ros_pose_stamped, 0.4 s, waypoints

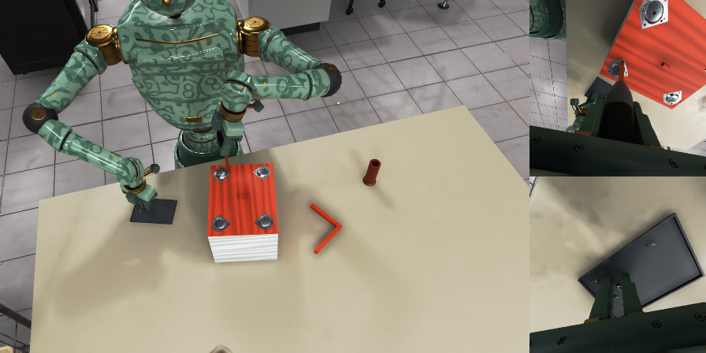R 442 -178 16, -1 0 -100, 51 86 -1, 13. L 459 122 332, 7 -29 -95, 97 25 0, 36. Base. Camera 1204 206 1219, -58 3 -82, 7 100 -2
right_pose: {position: {x: 0.4421, y: -0.1777, z: 0.0163}, orientation: {x: -0.263, y: -0.965, z: 0.002, w: 0.003}}
right_gripper: {position: 0.0131}
left_pose: {position: {x: 0.4587, y: 0.1224, z: 0.3320}, orientation: {x: 0.605, y: 0.782, z: -0.093, w: 0.119}}
left_gripper: {position: 0.0358}
base: {forward: 0.0000, left: 0.0000, turn_left: 0.000}

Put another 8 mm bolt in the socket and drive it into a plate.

right_pose: {position: {x: 0.4426, y: -0.1784, z: 0.0162}, orientation: {x: -0.263, y: -0.965, z: 0.002, w: 0.003}}
left_pose: {position: {x: 0.4587, y: 0.1224, z: 0.3280}, orientation: {x: 0.604, y: 0.782, z: -0.095, w: 0.120}}
left_gripper: {position: 0.0262}
base: {forward: -0.0001, left: -0.0001, turn_left: -0.001}
